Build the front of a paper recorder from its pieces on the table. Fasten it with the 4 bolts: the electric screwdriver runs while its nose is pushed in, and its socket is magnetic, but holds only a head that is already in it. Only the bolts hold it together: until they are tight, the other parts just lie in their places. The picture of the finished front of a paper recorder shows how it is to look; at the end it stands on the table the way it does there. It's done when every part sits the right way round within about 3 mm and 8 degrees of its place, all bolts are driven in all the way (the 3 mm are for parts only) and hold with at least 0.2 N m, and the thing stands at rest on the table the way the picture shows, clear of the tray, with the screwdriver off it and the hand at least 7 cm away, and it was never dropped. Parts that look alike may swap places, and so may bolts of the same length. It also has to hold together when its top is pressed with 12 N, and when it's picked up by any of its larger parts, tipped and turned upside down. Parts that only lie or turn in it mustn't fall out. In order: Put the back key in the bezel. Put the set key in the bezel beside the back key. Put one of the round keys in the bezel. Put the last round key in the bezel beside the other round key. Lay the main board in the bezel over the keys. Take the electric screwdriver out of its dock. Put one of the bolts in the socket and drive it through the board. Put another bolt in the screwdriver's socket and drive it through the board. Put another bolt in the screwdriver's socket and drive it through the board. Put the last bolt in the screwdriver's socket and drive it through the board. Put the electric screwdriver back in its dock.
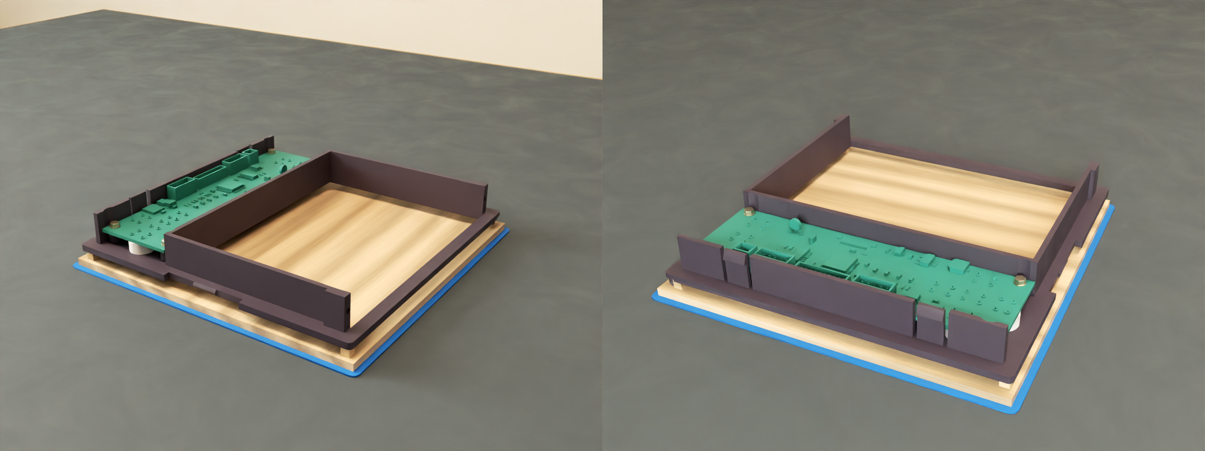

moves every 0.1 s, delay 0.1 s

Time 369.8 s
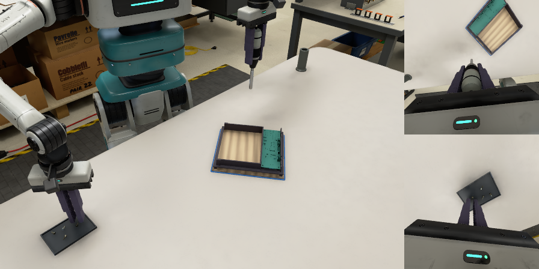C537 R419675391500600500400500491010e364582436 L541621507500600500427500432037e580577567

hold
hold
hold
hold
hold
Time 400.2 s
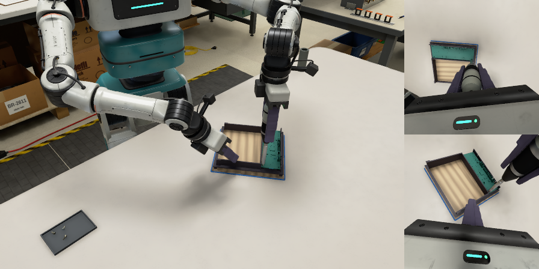C537 R524667440555578529563484424000e414603437 L545643437500600501505501400037e561583510

L500502500
L500500500
hold
hold
hold
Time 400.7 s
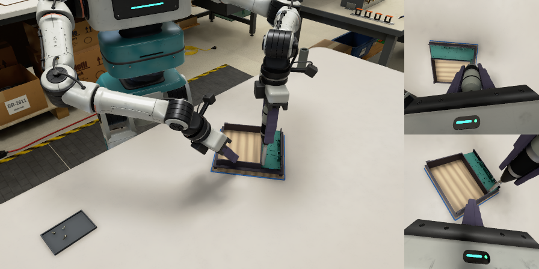C537 R524667440555578530563484424000e414603437 L545644437501600500505500400037e561583510

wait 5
L500500500
L500502500
L500504500
L501505500
L501506500
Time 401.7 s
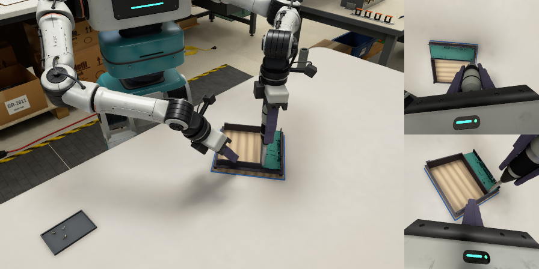C537 R524666440555578529563484424000e414603437 L544644437501600500505500400037e561583510

L501507500
L501507500
hold
L501506500
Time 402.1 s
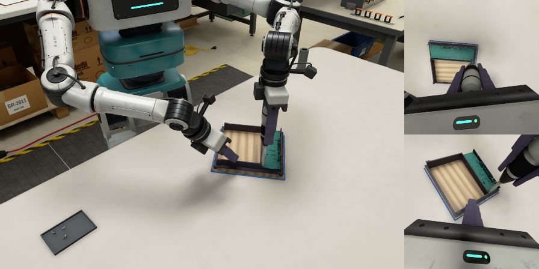C537 R524666440555578529563484424000e414603437 L544645437501600500505500400037e561584510

hold
L501506500
L501507500
hold
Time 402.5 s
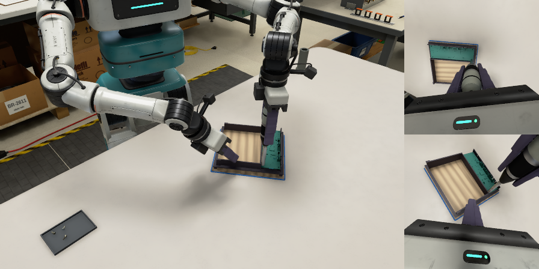C537 R524666440555578529563484424000e414603437 L544645437501600500505500400037e561584510

hold
L500507500
hold
hold
